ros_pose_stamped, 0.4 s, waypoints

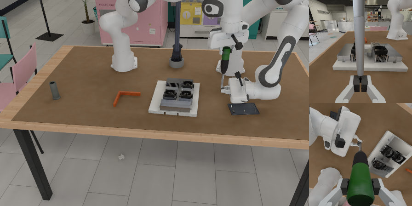R 451 269 328, -1 0 -100, 44 -90 0, 37. L 449 278 103, 0 -100 -1, -100 0 -1, 2. Camera 1746 107 939, -80 -12 -59, -13 99 -3
right_pose: {position: {x: 0.4515, y: 0.2692, z: 0.3284}, orientation: {x: -0.974, y: -0.227, z: 0.004, w: 0.000}}
right_gripper: {position: 0.0368}
left_pose: {position: {x: 0.4488, y: 0.2783, z: 0.1028}, orientation: {x: 0.500, y: -0.505, z: 0.498, w: 0.496}}
left_gripper: {position: 0.0023}

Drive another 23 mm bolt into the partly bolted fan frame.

right_pose: {position: {x: 0.4512, y: 0.2680, z: 0.3246}, orientation: {x: -0.972, y: -0.236, z: 0.002, w: 0.004}}
right_gripper: {position: 0.0000}
left_pose: {position: {x: 0.4486, y: 0.2781, z: 0.1040}, orientation: {x: 0.499, y: -0.505, z: 0.499, w: 0.497}}
left_gripper: {position: 0.0045}
